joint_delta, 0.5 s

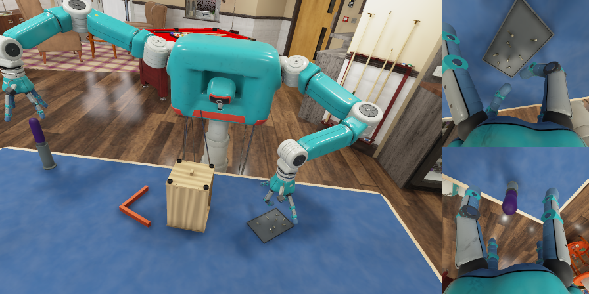R joints 69 114 -90 88 111 -72 91, 298 -677 248, 0 0 -100, -28 -96 0, 126, tips 0 -73 123, 68 0 126, 0 73 123, -68 0 126. L joints 60 56 -75 107 -106 77 5, 419 246 84, 0 0 -100, 52 -85 0, 24, tips 0 18 111, 96 0 108, 0 -19 111, -92 0 112. Torso joints 474. Base. Camera 1038 39 695, -83 -1 -55, -9 99 11

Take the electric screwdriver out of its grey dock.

R491492494513497522515480t500514500i493500497m500486500r506500497 L500500500500500500500501t500500500i499500501m500500500r496500496 B500500500
